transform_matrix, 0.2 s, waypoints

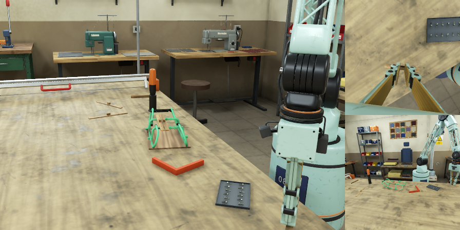R 508 202 73, 0 1 -100, -91 -42 0, 16. Base. Camera 1216 565 547, -64 -71 -30, -74 67 1
matrix: 0.418 -0.909 -0.003 0.508 -0.909 -0.418 0.005 0.202 -0.006 0.001 -1.000 0.073; gripper: 0.016
base: 0.000 0.000 0.000

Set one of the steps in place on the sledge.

matrix: 0.441 -0.897 -0.012 0.519 -0.897 -0.441 -0.004 0.152 -0.002 0.012 -1.000 0.090; gripper: 0.009
